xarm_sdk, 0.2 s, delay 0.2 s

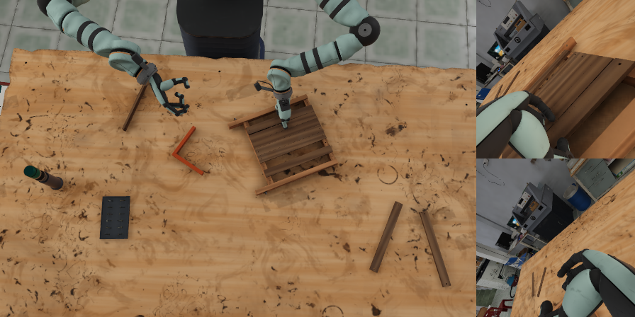R 567 -38 424, 0 100 0, 87 0 -50, 26, tips 13 13 91, 13 65 91, 5 36 62. L 477 241 29, 4 -1 -100, -93 -37 -3, 18, tips 14 -18 90, 14 -59 90, 5 -38 53. Base. Camera 999 103 1466, -25 -1 -97, -5 100 1
right.set_servo_cartesian([566.9, -38.4, 424.2, -89.6, -59.9, -0.4])
right.set_gripper_position(269)
right.move_thumb(13.5, 12.7, 90.7)
right.move_index(13.2, 65.4, 91.3)
right.move_middle(5.4, 36.2, 62.1)
left.set_servo_cartesian([476.6, 241.1, 28.6, -178.3, -1.5, -68.4])
left.set_gripper_position(191)
left.move_thumb(13.9, -17.7, 90.1)
left.move_index(14.1, -59.3, 90.4)
left.move_middle(5.3, -37.6, 52.9)
base.move(0.0, 0.0, 0.0)

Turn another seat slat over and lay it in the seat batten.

right.set_servo_cartesian([567.0, -38.3, 424.1, -89.6, -59.9, -0.3])
right.set_gripper_position(274)
right.move_thumb(13.5, 12.8, 91.2)
right.move_index(13.0, 65.8, 91.4)
right.move_middle(5.4, 36.4, 61.7)
left.set_servo_cartesian([478.8, 237.0, 42.0, -178.4, -1.5, -68.4])
left.set_gripper_position(223)
left.move_thumb(13.6, -16.3, 90.3)
left.move_index(13.4, -62.4, 91.2)
left.move_middle(5.3, -36.6, 61.2)
base.move(-0.1, -0.2, 0.0)
